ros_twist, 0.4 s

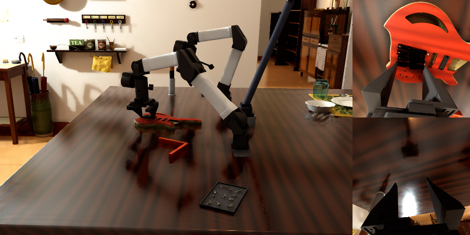R 246 -351 887, 18 -3 -98, 17 98 0, 72. L 454 21 800, -3 -8 -100, -94 33 0, 63. Camera 263 1599 1262, 4 -96 -28, -100 -4 1

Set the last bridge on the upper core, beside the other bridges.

right_twist: {linear: {x: 0.000, y: 0.000, z: 0.000}, angular: {x: 0.00, y: 0.00, z: 0.00}}
right_gripper: {position: 0.072}
left_twist: {linear: {x: -0.008, y: 0.004, z: -0.002}, angular: {x: 0.01, y: 0.02, z: 0.00}}
left_gripper: {position: 0.061}
